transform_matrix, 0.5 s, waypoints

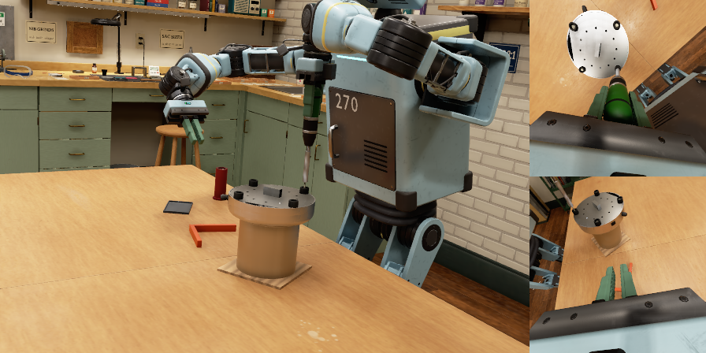R 430 -253 261, -1 77 -64, 100 2 0, 11. L 288 60 388, -1 0 -100, -87 -49 0, 35. Base. Camera 1149 1227 572, -52 -82 -24, -85 52 8
right matrix: -0.012 1.000 -0.011 0.430 0.636 0.016 0.772 -0.253 0.772 0.002 -0.636 0.261; gripper: 0.011
left matrix: 0.493 -0.870 -0.005 0.288 -0.870 -0.493 0.004 0.060 -0.006 0.003 -1.000 0.388; gripper: 0.035
base: 0.000 0.000 0.000

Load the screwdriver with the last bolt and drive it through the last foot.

right matrix: -0.011 1.000 -0.013 0.430 0.632 0.017 0.775 -0.253 0.775 0.000 -0.632 0.261
left matrix: 0.493 -0.870 -0.005 0.288 -0.870 -0.493 0.004 0.060 -0.006 0.002 -1.000 0.381; gripper: 0.025
